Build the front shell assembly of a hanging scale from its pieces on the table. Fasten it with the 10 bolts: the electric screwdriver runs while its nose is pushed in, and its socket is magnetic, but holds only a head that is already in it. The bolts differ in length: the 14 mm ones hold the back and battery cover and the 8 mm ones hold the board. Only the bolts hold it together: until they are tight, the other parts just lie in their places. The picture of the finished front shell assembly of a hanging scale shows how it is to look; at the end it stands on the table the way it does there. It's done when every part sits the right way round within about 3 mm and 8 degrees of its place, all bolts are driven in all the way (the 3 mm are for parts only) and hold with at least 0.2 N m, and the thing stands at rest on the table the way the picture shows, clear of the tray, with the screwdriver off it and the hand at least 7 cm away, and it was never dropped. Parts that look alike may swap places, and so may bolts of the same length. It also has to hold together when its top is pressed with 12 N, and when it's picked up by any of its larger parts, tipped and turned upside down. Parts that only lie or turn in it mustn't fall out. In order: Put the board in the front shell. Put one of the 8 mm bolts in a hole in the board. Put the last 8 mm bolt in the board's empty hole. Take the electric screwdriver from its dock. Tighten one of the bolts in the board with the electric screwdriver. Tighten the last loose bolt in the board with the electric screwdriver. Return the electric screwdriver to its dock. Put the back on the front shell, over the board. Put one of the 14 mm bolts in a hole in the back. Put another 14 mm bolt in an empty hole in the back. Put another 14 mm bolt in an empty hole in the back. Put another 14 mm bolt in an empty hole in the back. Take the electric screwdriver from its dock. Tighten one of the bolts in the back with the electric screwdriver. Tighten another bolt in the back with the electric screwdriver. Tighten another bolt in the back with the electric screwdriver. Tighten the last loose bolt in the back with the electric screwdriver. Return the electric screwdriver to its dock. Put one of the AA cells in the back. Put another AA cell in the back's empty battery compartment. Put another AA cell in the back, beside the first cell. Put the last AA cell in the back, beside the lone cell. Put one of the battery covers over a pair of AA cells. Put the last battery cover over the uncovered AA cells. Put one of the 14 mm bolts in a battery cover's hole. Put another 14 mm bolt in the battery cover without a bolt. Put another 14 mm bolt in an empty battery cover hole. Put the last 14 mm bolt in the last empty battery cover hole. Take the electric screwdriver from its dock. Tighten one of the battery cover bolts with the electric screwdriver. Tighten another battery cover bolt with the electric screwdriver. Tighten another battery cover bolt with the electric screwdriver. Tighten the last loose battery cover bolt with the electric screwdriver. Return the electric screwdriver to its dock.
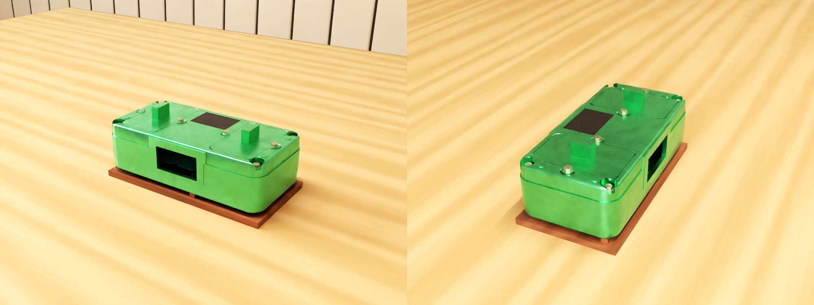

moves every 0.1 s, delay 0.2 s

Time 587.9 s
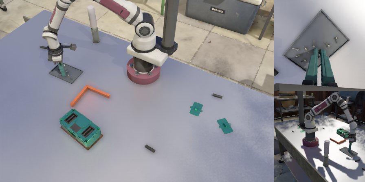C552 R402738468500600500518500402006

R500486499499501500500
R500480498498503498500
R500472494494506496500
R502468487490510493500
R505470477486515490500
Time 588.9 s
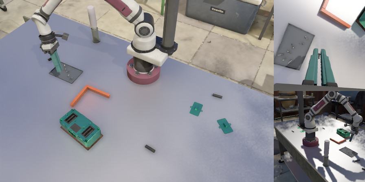C552 R406716450519592466479470407006

R508494457484516482500
R508495457485516480500
R508496456486515478500
R508496456486513478500
R509495457487512478500
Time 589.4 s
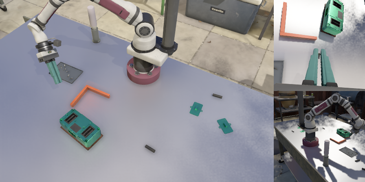C552 R410713427534570437441463428006

R509495457488512477500
R508496458488511475500
R508497458488509475500
R508499459489507476500
R507502463490506478500
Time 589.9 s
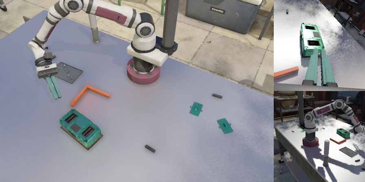C552 R415711404543537418417482448006

R505507470493504484500
R503512478495503490500
R502516488497502494500
R501517495499501497500
R500514498
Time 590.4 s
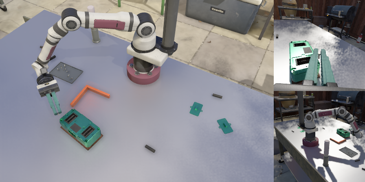C552 R417715390546515412411499454006

R501511499
hold
hold
hold
hold
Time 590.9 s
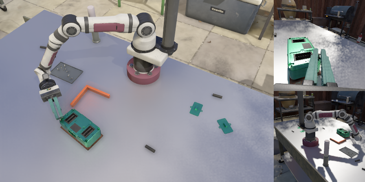C552 R418719389545515412411500454006

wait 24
R500501500
R500503501
R500503501
R500502500
R500502500
R500502500
hold
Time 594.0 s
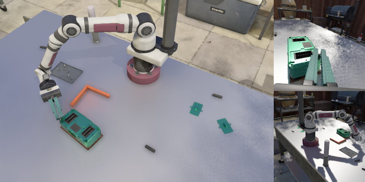C552 R418721389545515412411500454006

hold
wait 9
R500502500
R501503500
hold
R500501500
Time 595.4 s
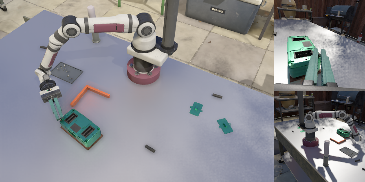C552 R418722389545515412411500454006

hold
hold
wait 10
R500500500500500499509
hold
hold
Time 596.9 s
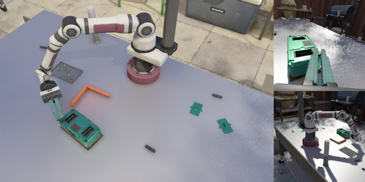C552 R418722389545515412411500454006

R500500500500500500509
hold
R500500500500500500509
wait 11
R500499500500500500514
R500499500500500500504
R500500500
R500501500500500500497
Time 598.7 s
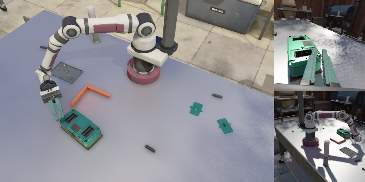C552 R418722389545515412411500454017

hold
R500500500500500500497
hold
hold
hold
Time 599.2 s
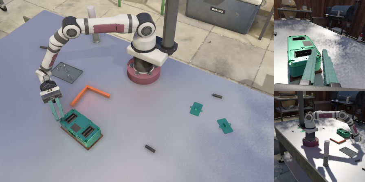C552 R418722389545515412411500454010

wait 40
R500499500
R500496500
R500491500
R500485501500499501500
R499481505502497504500
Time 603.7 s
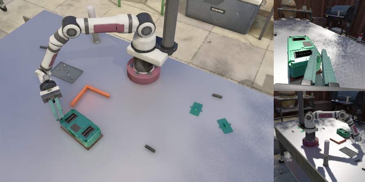C552 R418721389545515412411500454010

R498481514504493510500
R497485521505489516500
R496493524506485519500
R496499524507482520500
R496502524507480521500
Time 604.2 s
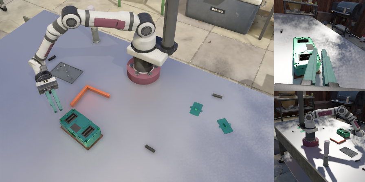C552 R417712396551529419418488444010

R496503524507478520500
R496504523507477518500
R496504523506477517500
R497504523506476516500
R497504524506475515500
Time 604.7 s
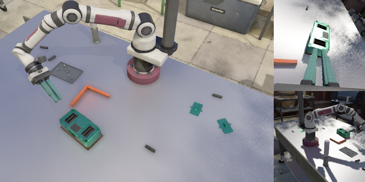C552 R414713409562558447453473416010

R496504525506474514500
R496505524506473512500
R496505524506473511500
R496504523507473509500
R496504524507472508500
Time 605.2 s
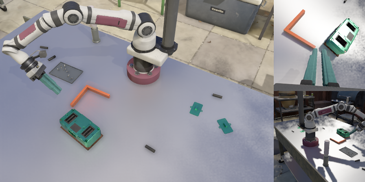C552 R412715422561577482503475403010

R496504524507471506500
R496504524508471505500
R496505524509471503500
R496505524509472502500
R497505524510472500500
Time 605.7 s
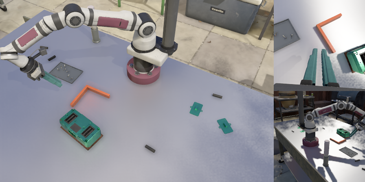C552 R410717435549584522553490416010

R497505523511472499500
R496506523511472498500
R496507524512473496500
R496508523512475496500
R496510521511479496500
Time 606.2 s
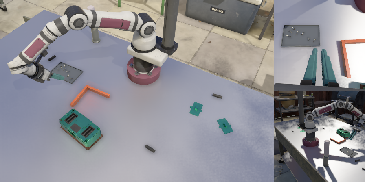C552 R408720448530576557588501452010

R496511517508484496500
R497513512505490497500
R499512507503495499500
R500509503
R500506501501499500500
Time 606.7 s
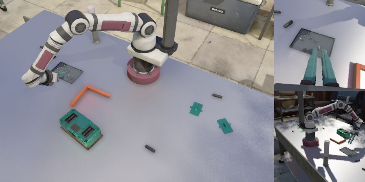C552 R406726457516565575598500480010

hold
R500501500
hold
hold
hold
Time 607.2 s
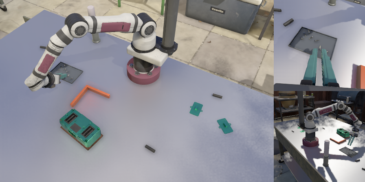C552 R406728458514564576598500481010

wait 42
R500501501
R501504504500499500500
R502507508500498500500
R503509510500498500500
R503510511500498500500
R503509510500498500500
R503507508
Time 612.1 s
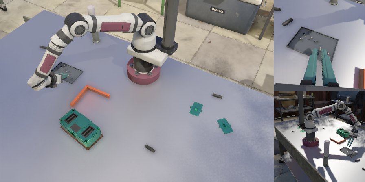C552 R407731461513564576599500484010

R502507506499499500500
R501506503
R500504501
R500503500
R500502500
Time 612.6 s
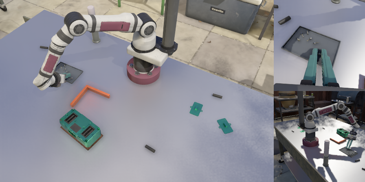C552 R408735465511564576599500486010

R500502500
R500502500
R500502499501500500500
hold
R500501500
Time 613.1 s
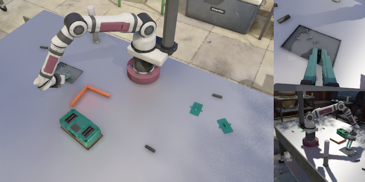C552 R408736465511564576599500486010

hold
hold
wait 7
R501500501
hold
hold
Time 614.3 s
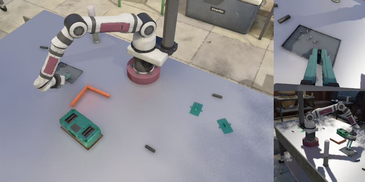C552 R408736464511564576599500486010

hold
R500501500
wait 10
R500501500499500500497
hold
R500501501500500500497
R500501501500500500497
